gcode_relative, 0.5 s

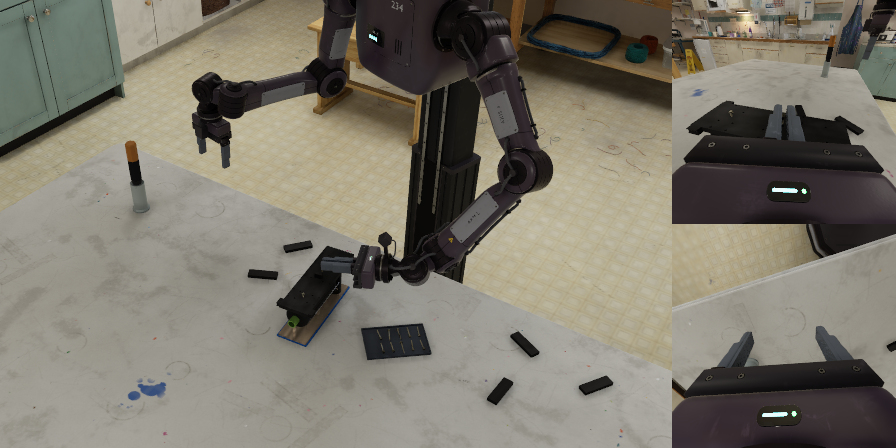R 404 -379 152, 1 -1 -100, -12 99 -1, 90. L 418 140 119, 63 -77 -10, -77 -63 -7, 6. Base. Camera 1302 1258 1332, -50 -62 -61, -78 62 1

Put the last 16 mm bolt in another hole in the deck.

T2 G91 G1 X-0.8 Y-0.9 Z-4.5 A1.4 B-1.7 C0.0 S3.5
